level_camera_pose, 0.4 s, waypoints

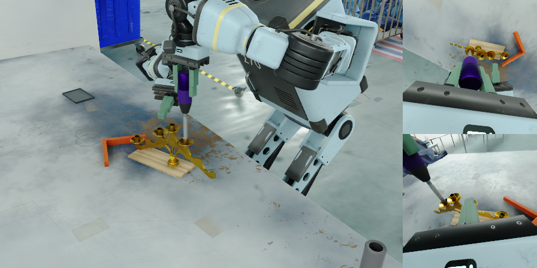R -106 543 1105, -27 34 -90, -96 0 29, 0. L -37 434 1023, -1 100 -1, -80 0 60, 36. Base. Camera 1442, 0 48 88, 100 -1 0
R473636526473534410404500529000 L491608506499600499420500560036 B500500500

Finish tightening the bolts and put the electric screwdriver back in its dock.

R473636526473535410404500529000 L491609506499600499420500560000
